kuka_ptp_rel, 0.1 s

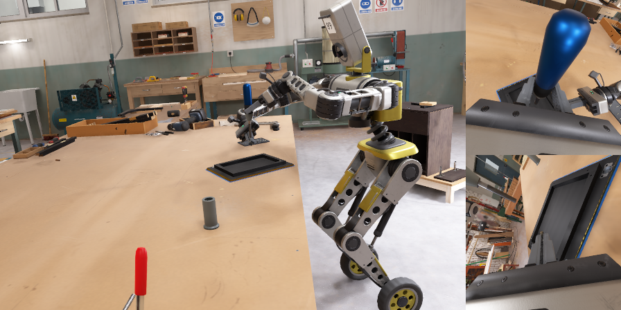R joints 69 55 -81 86 -35 54 -37, 495 -138 88, 8 91 -42, 67 -35 -65, 2. L joints 90 24 -75 111 -136 75 63, 523 -24 253, 77 -36 -53, -42 -91 0, 34. Torso joints 292. Base. Camera 937 1622 521, -19 -95 -26, -97 22 -8

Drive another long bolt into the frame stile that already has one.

R: PTP_REL {A1 -2.99, A2 -3.47, A3 3.26, A4 -2.39, A5 1.40, A6 0.04, A7 -8.85}
R: GRIP(4.4)
L: GRIP(24.5)
